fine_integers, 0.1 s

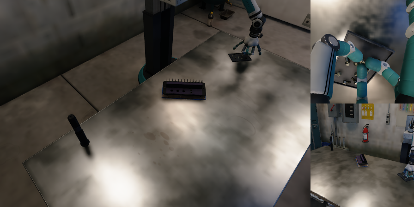R 712 98 25, 0 0 -100, 36 -93 0, 11, tips 0 -13 130, 95 -31 142, 8 10 131, -9 11 131, -95 -31 142. Base. Camera 1105 -1311 973, -45 46 -76, 73 69 -1
71214,9776,2525,30842,5710,-5,1068,0,-1256,13010,9491,-3065,14223,832,1002,13077,-896,1132,13092,-9482,-3074,14199,0,0,0

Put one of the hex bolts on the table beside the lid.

70293,6707,4131,30840,6063,-96,945,0,-1324,13015,9459,-3043,14243,729,945,13008,-794,1094,13061,-9510,-3082,14183,-5,16,1
